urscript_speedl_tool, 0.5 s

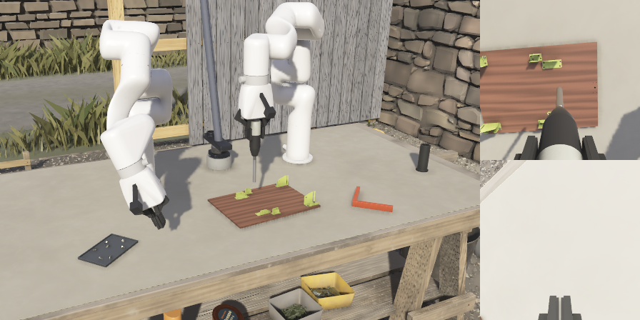R -222 670 1276, 41 91 -8, -91 41 5, 1. L 50 484 1508, 0 100 0, -91 0 -43, 34. Camera 765, 0 36 93, 100 -1 0

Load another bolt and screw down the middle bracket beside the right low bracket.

speedl(in_tool([-0.108, -0.159, 0.067, 0.23, -0.41, 0.87]), a=5) # right
rq_move(255) # right
speedl(in_tool([0.000, 0.000, 0.000, 0.00, 0.00, 0.00]), a=5) # left
rq_move(198) # left
